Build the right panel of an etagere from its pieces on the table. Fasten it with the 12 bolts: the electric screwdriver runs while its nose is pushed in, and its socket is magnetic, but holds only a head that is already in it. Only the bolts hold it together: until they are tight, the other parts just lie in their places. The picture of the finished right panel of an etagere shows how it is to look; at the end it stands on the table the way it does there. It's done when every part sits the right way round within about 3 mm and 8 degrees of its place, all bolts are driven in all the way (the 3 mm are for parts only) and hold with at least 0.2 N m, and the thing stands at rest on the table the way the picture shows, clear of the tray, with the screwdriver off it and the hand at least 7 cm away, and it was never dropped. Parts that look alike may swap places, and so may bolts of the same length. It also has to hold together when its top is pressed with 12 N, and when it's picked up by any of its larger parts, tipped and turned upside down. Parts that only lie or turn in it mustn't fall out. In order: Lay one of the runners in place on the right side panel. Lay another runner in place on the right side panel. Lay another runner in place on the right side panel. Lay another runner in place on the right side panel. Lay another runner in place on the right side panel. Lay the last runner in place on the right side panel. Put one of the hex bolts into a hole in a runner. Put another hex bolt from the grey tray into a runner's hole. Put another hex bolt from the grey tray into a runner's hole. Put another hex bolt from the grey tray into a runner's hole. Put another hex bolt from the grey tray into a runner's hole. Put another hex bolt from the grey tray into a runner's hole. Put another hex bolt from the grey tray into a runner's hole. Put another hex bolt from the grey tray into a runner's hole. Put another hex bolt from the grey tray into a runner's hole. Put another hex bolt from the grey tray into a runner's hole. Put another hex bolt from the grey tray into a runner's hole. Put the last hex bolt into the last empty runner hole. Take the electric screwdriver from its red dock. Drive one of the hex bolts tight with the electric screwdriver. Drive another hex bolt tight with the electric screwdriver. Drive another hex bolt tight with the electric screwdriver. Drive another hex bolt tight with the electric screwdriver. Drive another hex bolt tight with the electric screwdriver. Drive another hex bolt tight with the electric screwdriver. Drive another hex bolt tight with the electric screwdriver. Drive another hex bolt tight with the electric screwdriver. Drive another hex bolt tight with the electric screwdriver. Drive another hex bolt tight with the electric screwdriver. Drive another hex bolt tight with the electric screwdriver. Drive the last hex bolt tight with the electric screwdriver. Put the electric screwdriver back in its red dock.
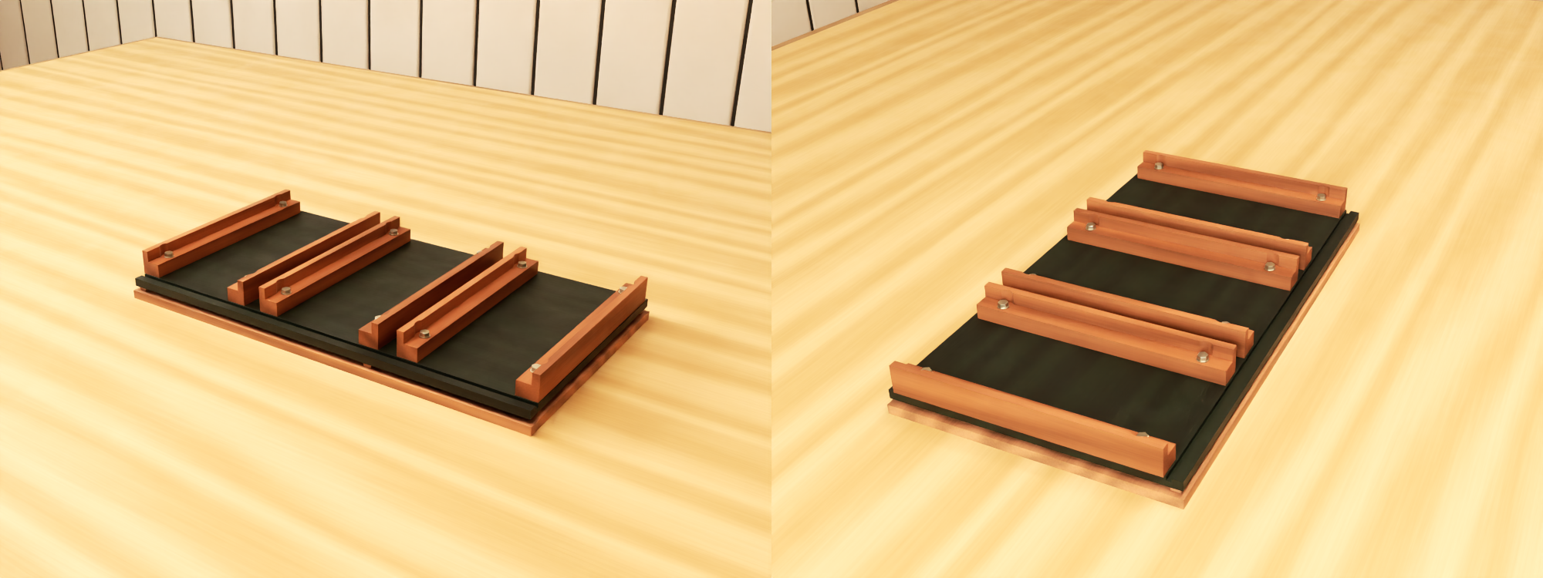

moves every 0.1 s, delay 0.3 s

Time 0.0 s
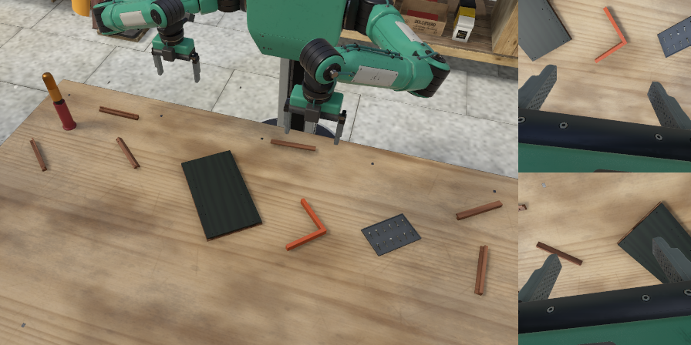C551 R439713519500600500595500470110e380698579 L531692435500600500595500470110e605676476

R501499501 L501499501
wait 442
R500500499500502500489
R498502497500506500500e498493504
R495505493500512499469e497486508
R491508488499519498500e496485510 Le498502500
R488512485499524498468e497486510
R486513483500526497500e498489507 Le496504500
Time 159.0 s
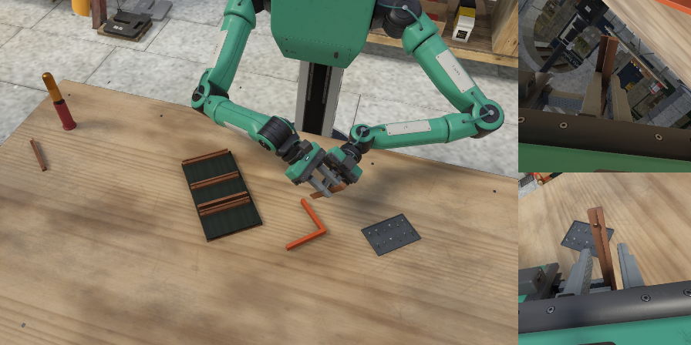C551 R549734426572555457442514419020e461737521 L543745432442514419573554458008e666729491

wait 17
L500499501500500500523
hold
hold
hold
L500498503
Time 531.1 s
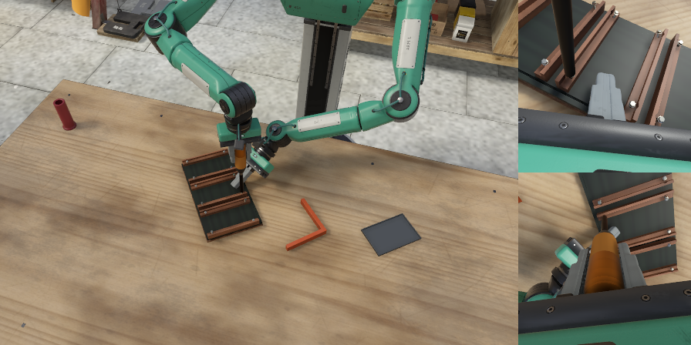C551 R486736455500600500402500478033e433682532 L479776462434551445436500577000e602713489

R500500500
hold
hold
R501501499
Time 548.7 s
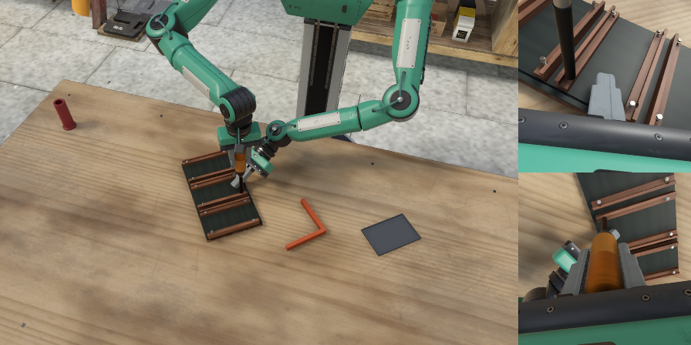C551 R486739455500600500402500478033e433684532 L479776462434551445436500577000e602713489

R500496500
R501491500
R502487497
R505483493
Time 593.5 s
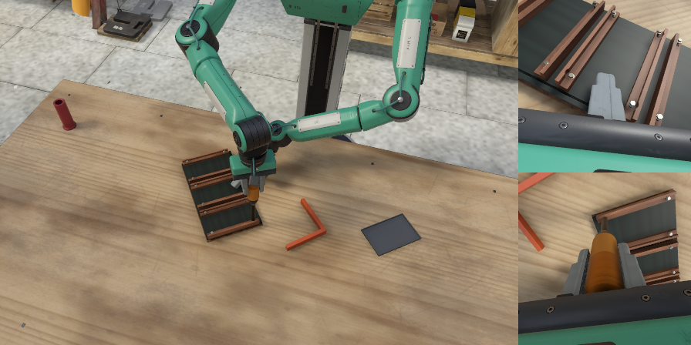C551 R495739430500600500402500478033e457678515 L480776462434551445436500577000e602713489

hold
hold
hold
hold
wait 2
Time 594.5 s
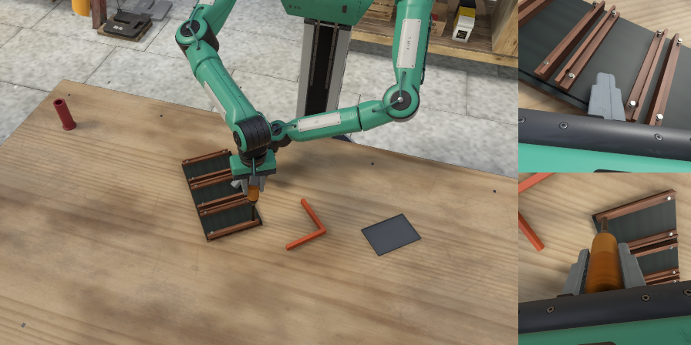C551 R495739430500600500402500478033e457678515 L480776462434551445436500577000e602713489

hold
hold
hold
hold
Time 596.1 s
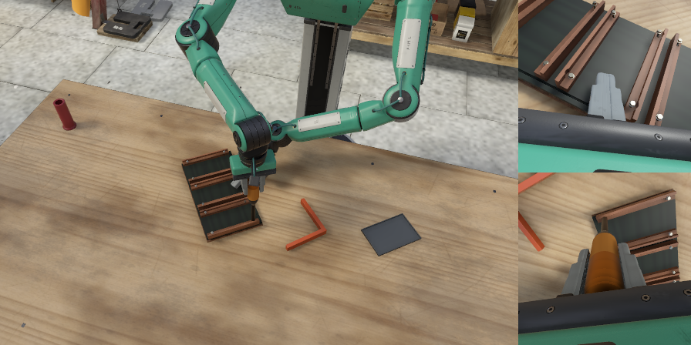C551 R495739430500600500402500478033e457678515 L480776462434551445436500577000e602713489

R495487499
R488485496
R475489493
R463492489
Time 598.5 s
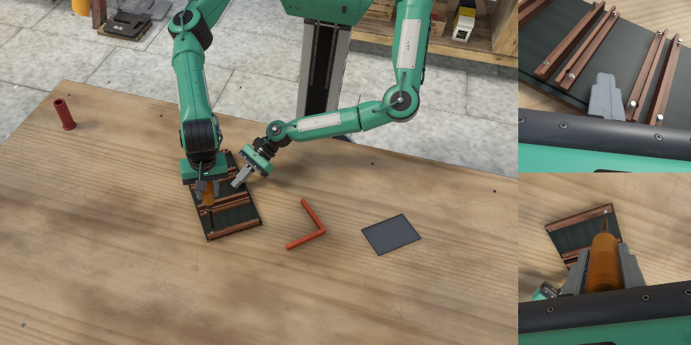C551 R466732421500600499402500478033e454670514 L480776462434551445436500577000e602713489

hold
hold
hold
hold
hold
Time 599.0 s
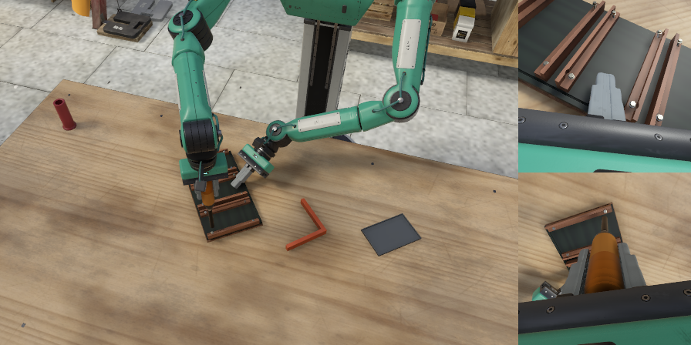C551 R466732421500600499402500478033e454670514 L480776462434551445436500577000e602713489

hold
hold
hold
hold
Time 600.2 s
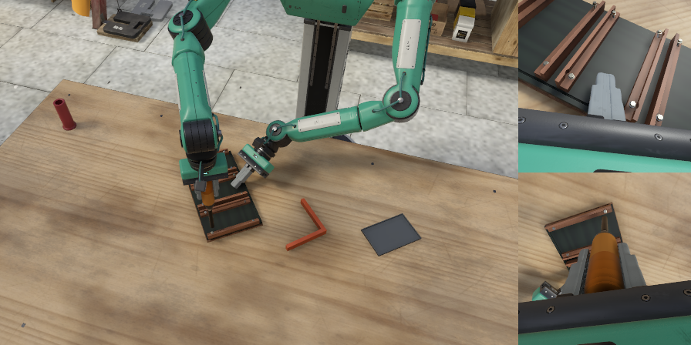C551 R466732421500600499402500478033e454670514 L480776462434551445436500577000e602713489

hold
hold
hold
hold
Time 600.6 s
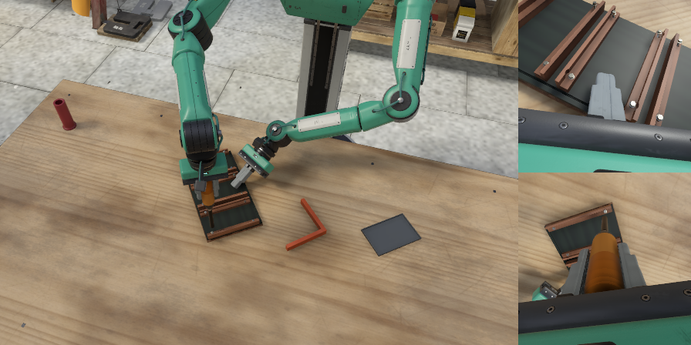C551 R466732421500600499402500478033e454670514 L480776462434551445436500577000e602713489

hold
hold
hold
hold
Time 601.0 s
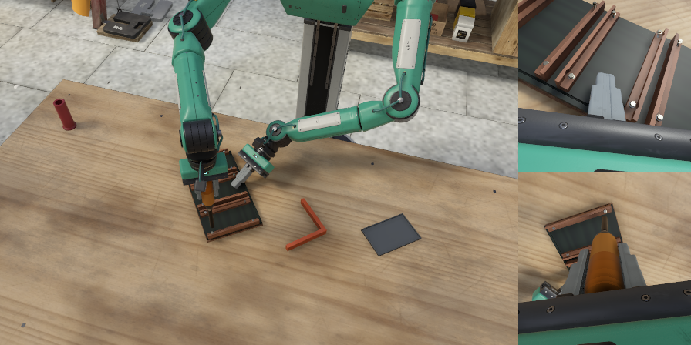C551 R466732421500600499402500478033e454670514 L480776462434551445436500577000e602713489

hold
hold
hold
hold
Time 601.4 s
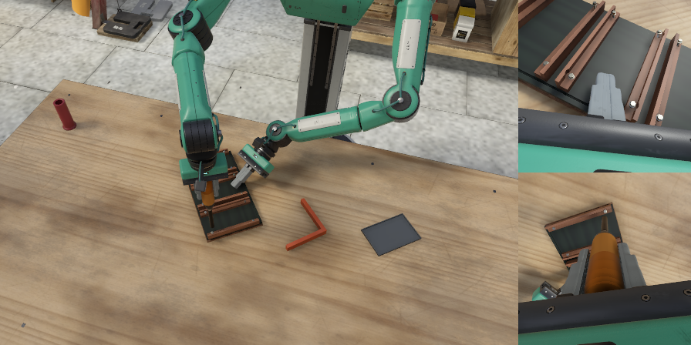C551 R466732421500600499402500478033e454670514 L480776462434551445436500577000e602713489

hold
hold
hold
hold
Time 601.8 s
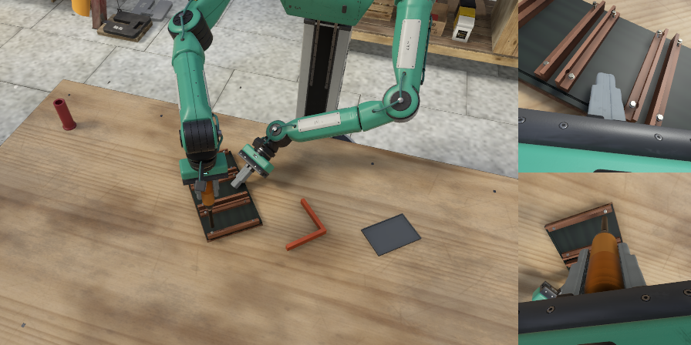C551 R466732421500600499402500478033e454670514 L480776462434551445436500577000e602713489

hold
hold
hold
hold
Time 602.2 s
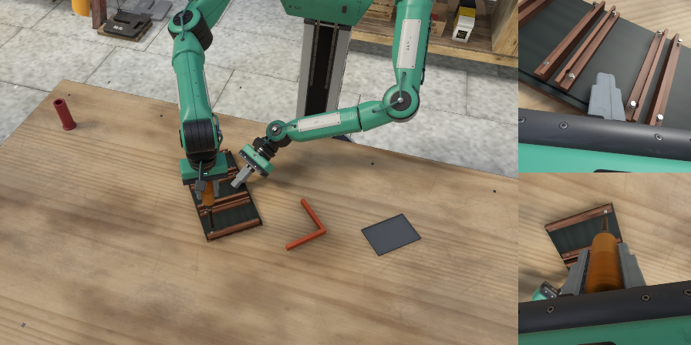C551 R466732421500600499402500478033e454670514 L480776462434551445436500577000e602713489

hold
hold
hold
hold
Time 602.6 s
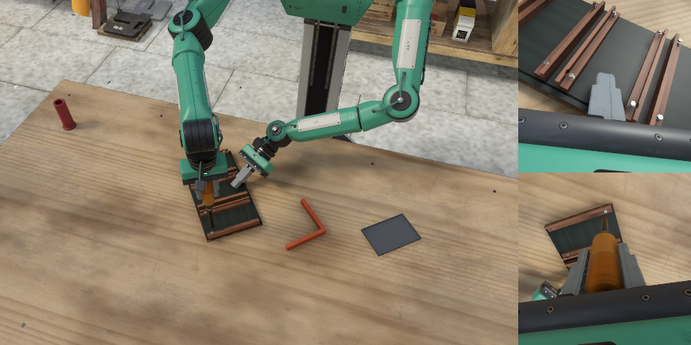C551 R466732421500600499402500478033e454670514 L480776462434551445436500577000e602713489

hold
hold
hold
hold
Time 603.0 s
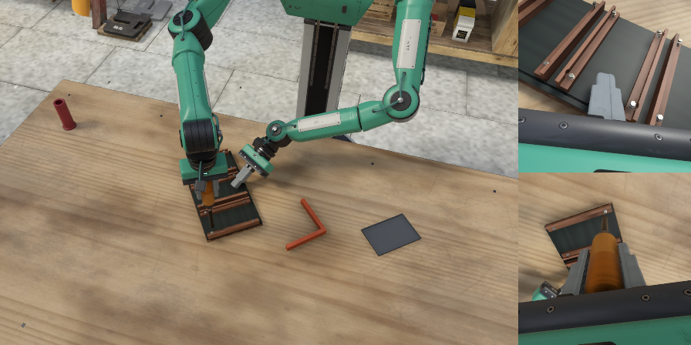C551 R466732421500600499402500478033e454670514 L480776462434551445436500577000e602713489

hold
hold
hold
hold
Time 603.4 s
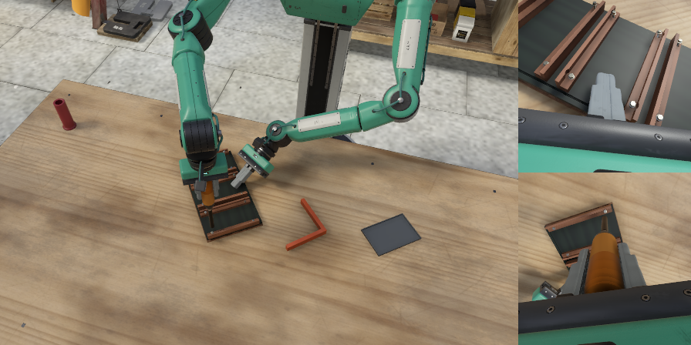C551 R466732421500600499402500478033e454670514 L480776462434551445436500577000e602713489

hold
hold
hold
hold
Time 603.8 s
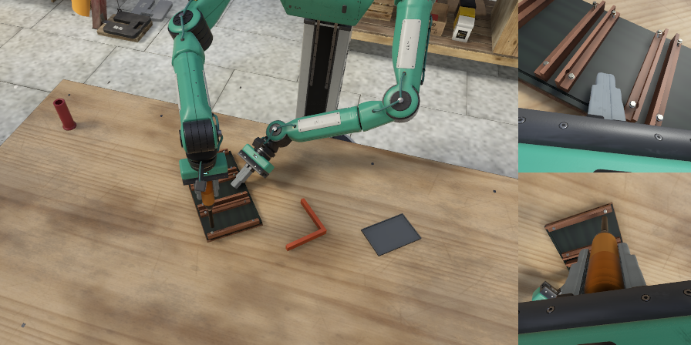C551 R466732421500600499402500478033e454670514 L480776462434551445436500577000e602713489

hold
hold
hold
hold
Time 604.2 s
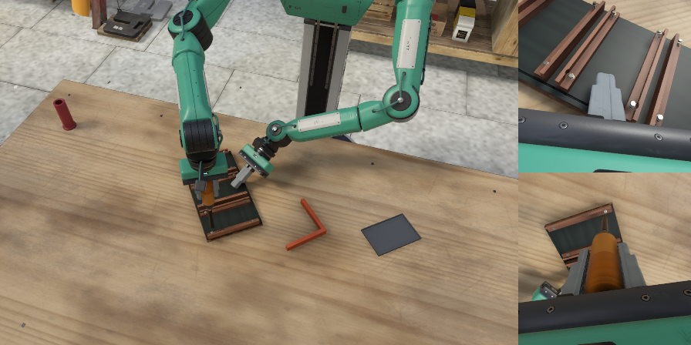C551 R466732421500600499402500478033e454670514 L480776462434551445436500577000e602713489

hold
hold
hold
hold
hold
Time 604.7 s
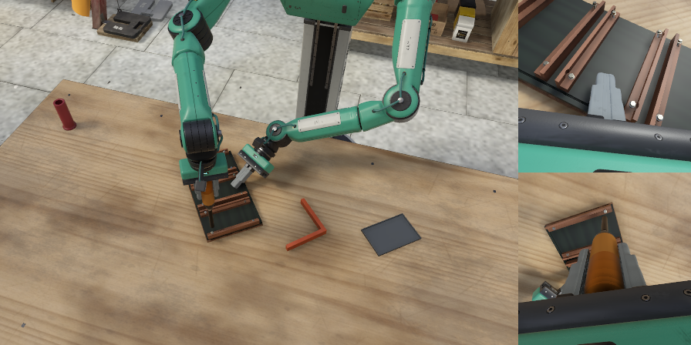C551 R466732421500600499402500478033e454670514 L480776462434551445436500577000e602713489

R500500498
R499503493
R500504492
R501504496
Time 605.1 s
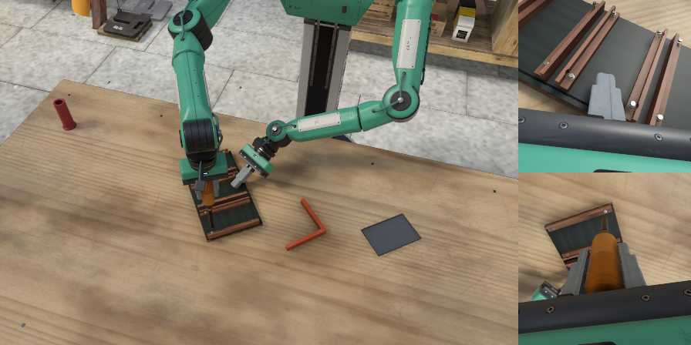C551 R466732421500600499402500478033e454670514 L480776462434551445436500577000e602713489

R500503500
R499503502
R500502502
R501501502
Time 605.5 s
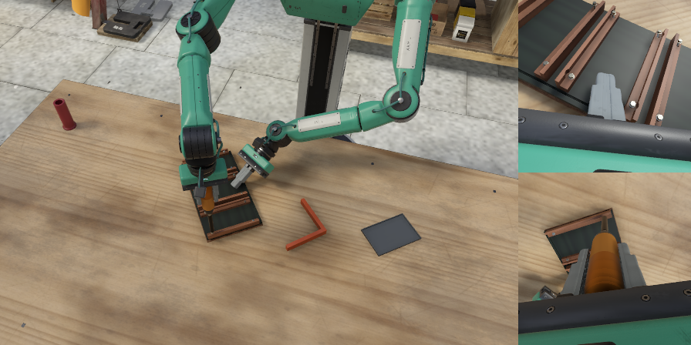C551 R466735418500600500402500478033e459670512 L480776462434551445436500577000e602713489

R501501502
hold
R500501502
hold
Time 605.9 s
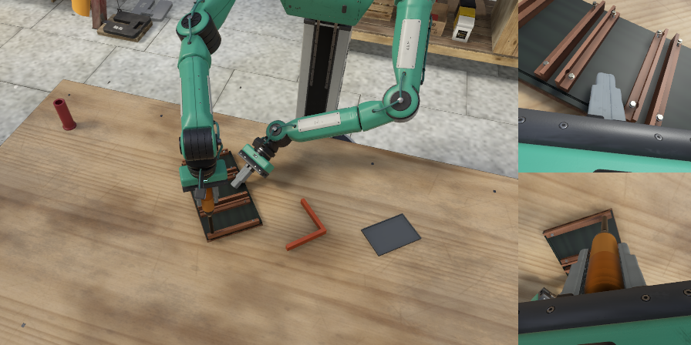C551 R466736419500600500402500478033e459671512 L479776462434551445436500577000e602713489

hold
hold
hold
hold
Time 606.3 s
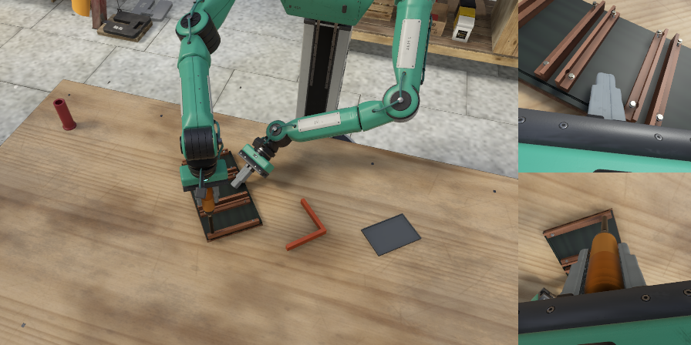C551 R466736419500600499402500478033e459671512 L480776462434551445436500577000e602713489

hold
hold
hold
R500502502
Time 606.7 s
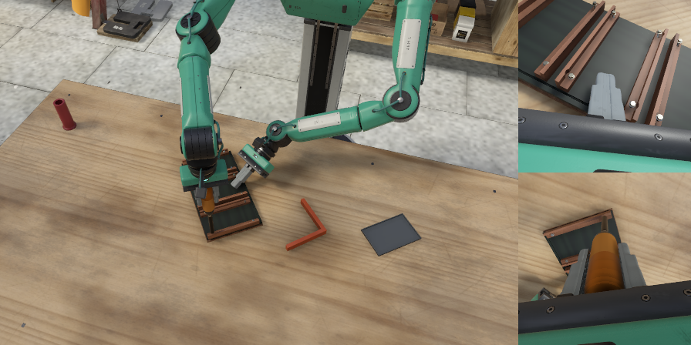C551 R466736419500600499402500478033e459671512 L480776462434551445436500577000e602713489

hold
R499502503
R499504503
R500505503
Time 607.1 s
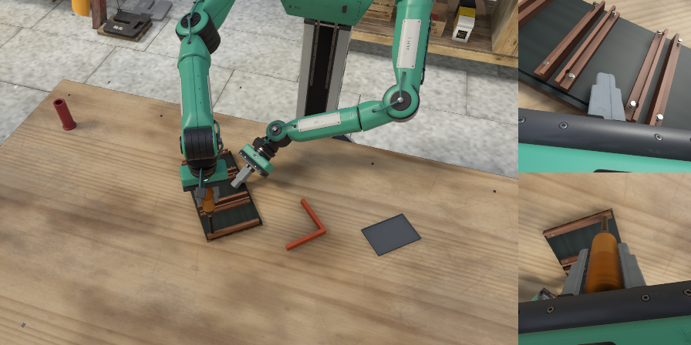C551 R466736419500600499402500478033e459671512 L480776462434551445436500577000e602713489

R500505502
R500505502
R500506503
hold
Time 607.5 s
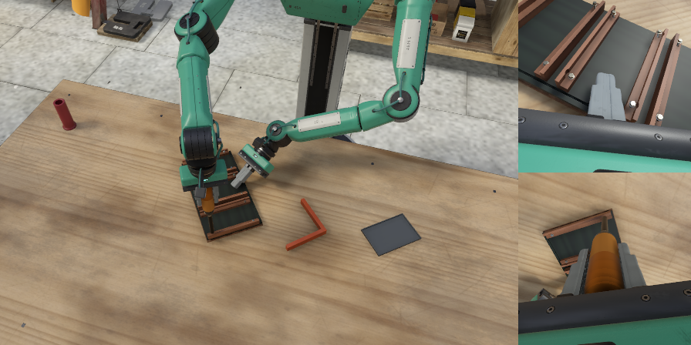C551 R466736419500600498402500478033e458671513 L480776462434551445436500577000e602713489

R500505502
hold
hold
hold
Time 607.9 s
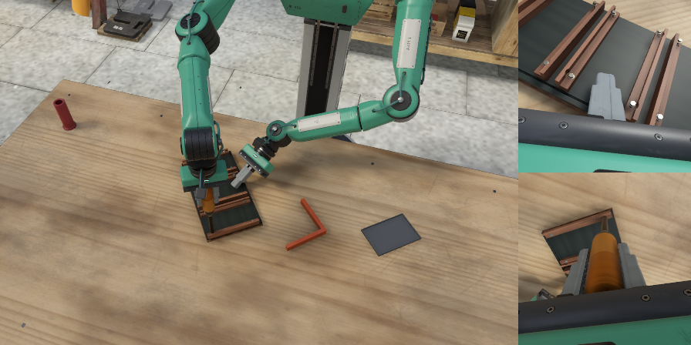C551 R466737419500600499402500478033e458672512 L480776462434551445436500577000e602713489

hold
hold
hold
hold
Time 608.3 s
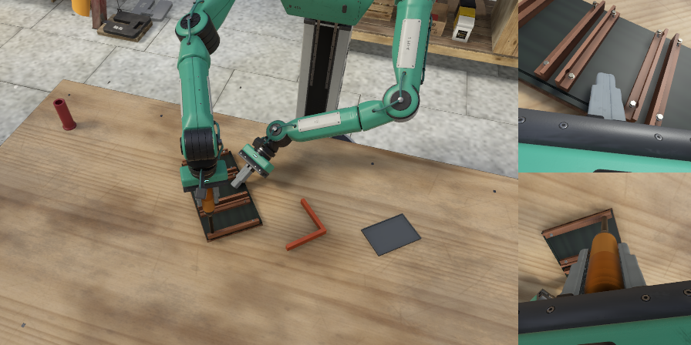C551 R466737419500600499402500478033e458672512 L480776462434551445436500577000e602713489

R500504501
R499505501
hold
R500505502
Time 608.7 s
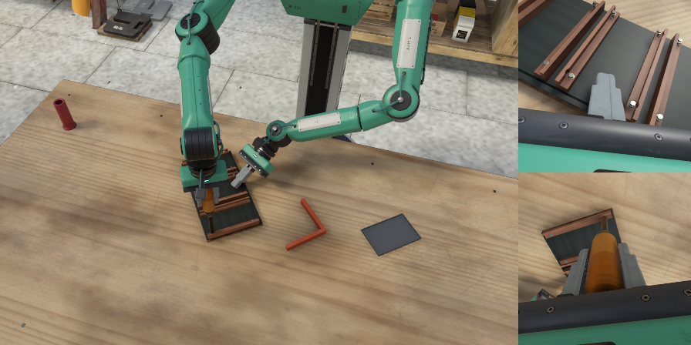C551 R466737419500600499402500478033e458672512 L480776462434551445436500577000e602713489

hold
hold
R500505501
hold
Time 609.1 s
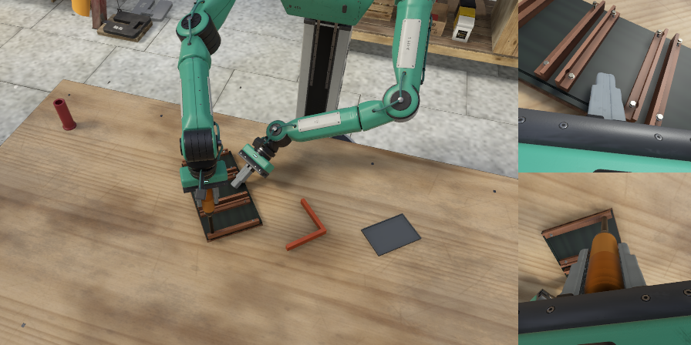C551 R466738419500600499402500478033e459672512 L480776462434551445436500577000e602713489

hold
hold
hold
R500505502
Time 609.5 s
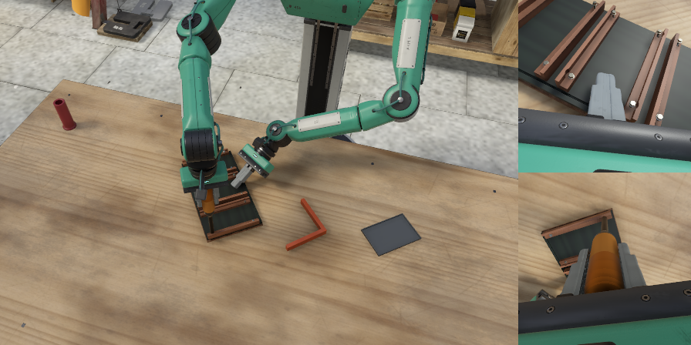C551 R466738419500600499402500478033e459672512 L480776462434551445436500577000e602713489

hold
hold
hold
R499505502
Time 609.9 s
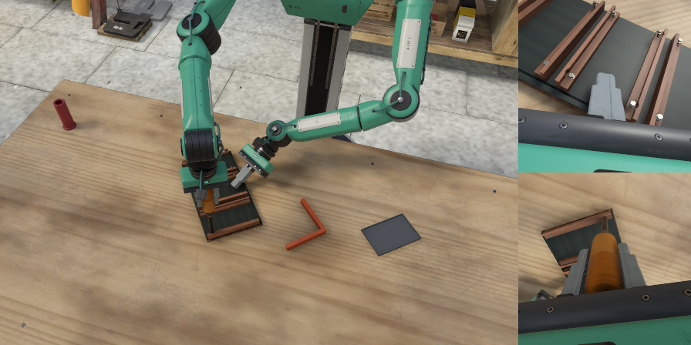C551 R466738419500600499402500478033e459672512 L480776462434551445436500577000e602713489

hold
R499505501
hold
R500505502
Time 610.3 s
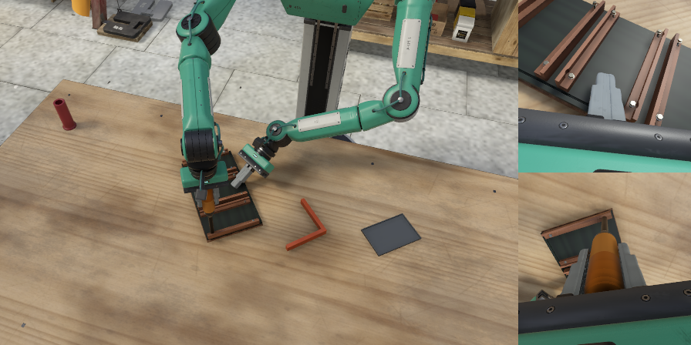C551 R466738419500600499402500478033e459672512 L480776462434551445436500577000e602713489

hold
hold
hold
R500505502
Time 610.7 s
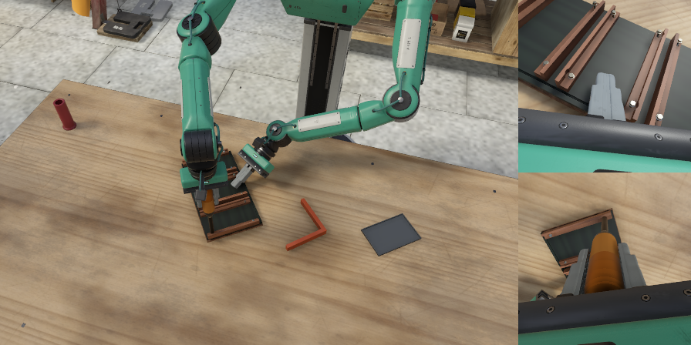C551 R466739419500600499402500478033e459672512 L480776462434551445436500577000e602713489

hold
hold
hold
hold
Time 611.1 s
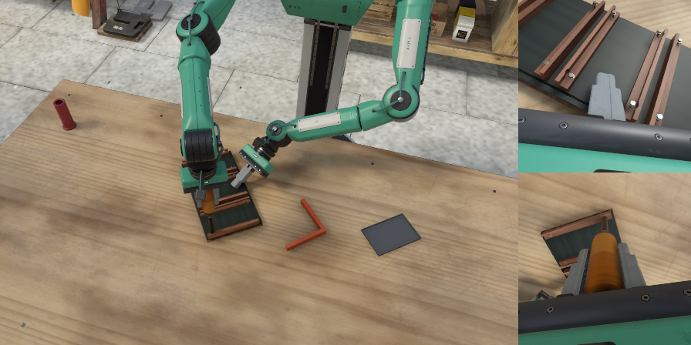C551 R466739419500600499402500478033e459672512 L480776462434551445436500577000e602713489

R500505502
hold
R500505501
hold
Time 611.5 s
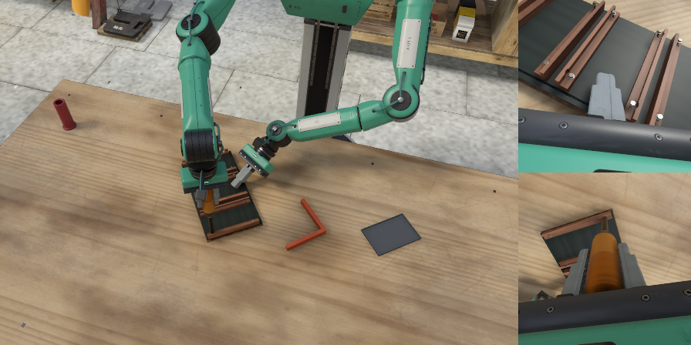C551 R466739419500600499402500478033e459672512 L480776462434551445436500577000e602713489

R500505501
hold
hold
hold
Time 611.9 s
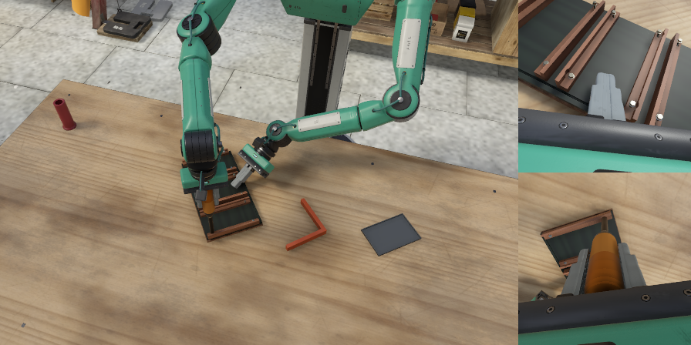C551 R466739419500600499402500478033e459672512 L480776462434551445436500577000e602713489

hold
hold
hold
hold
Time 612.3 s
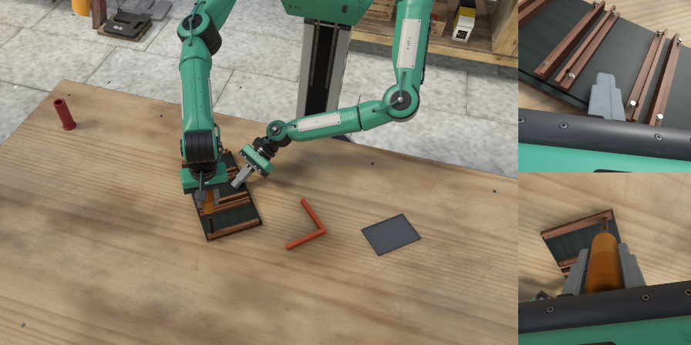C551 R466739419500600499402500478033e459672512 L480776462434551445436500577000e602713489

hold
hold
hold
hold
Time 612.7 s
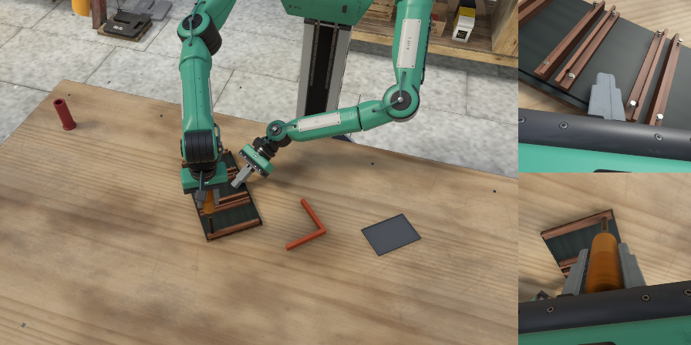C551 R466739419500600499402500478033e459672512 L480776462434551445436500577000e602713489

hold
hold
hold
hold
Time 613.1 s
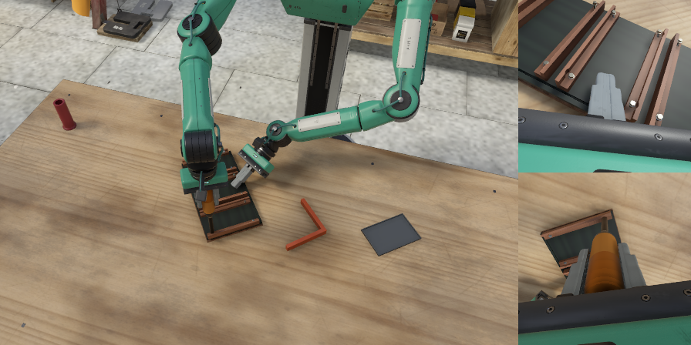C551 R466739419500600499402500478033e460672512 L480776462434551445436500577000e602713489

hold
hold
hold
hold
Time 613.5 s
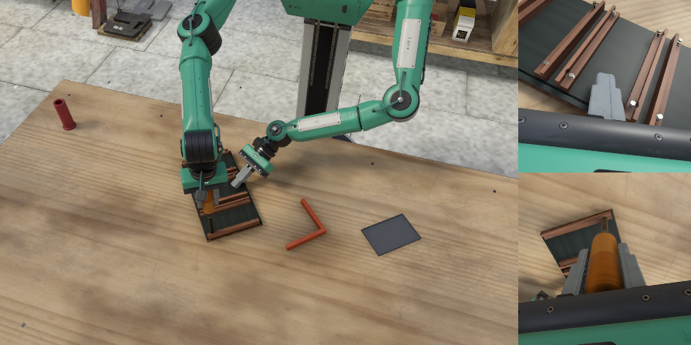C551 R466739419500600499402500478033e460672512 L480776462434551445436500577000e602713489

hold
hold
hold
hold
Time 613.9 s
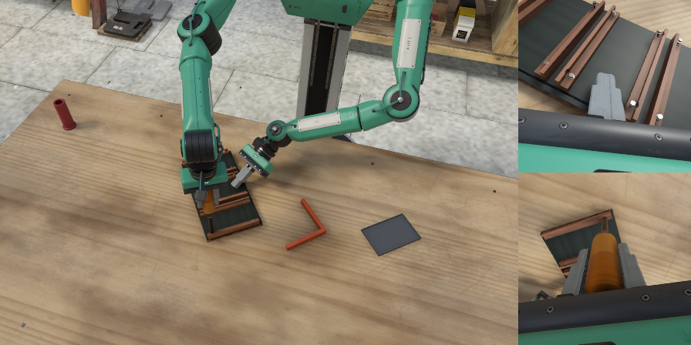C551 R466739419500600499402500478033e460672512 L480776462434551445436500577000e602713489

hold
hold
hold
hold
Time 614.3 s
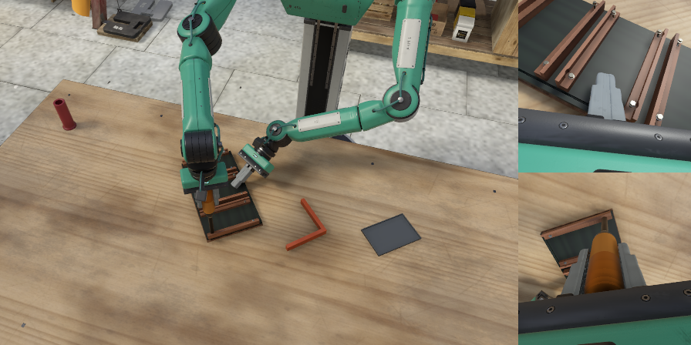C551 R466739419500600499402500478033e460672512 L480776462434551445436500577000e602713489

hold
hold
hold
hold
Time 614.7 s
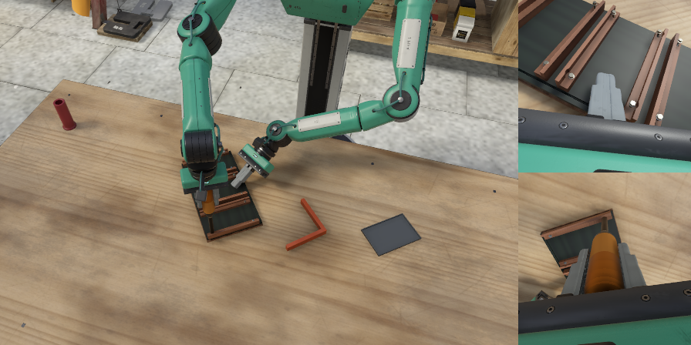C551 R466739419500600499402500478033e460672512 L480776462434551445436500577000e602713489

hold
hold
hold
hold
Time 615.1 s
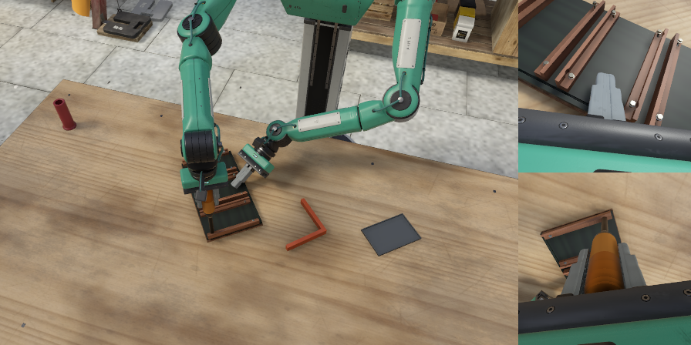C551 R466739419500600499402500478033e460672512 L480776462434551445436500577000e602713489

hold
hold
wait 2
R500504502
R500501502
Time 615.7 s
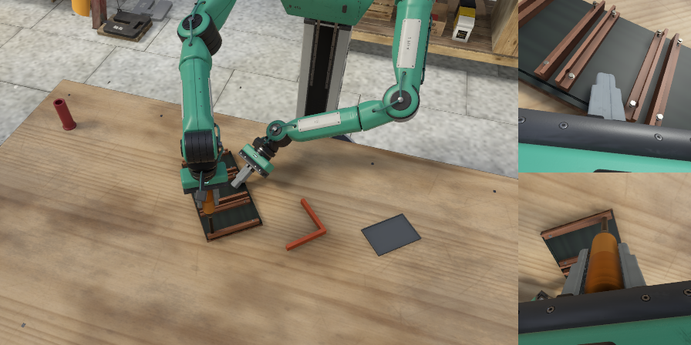C551 R466739419500600499402500478033e460672512 L480776462434551445436500577000e602713489

R500497501
R500493501
R499489503
R498484507
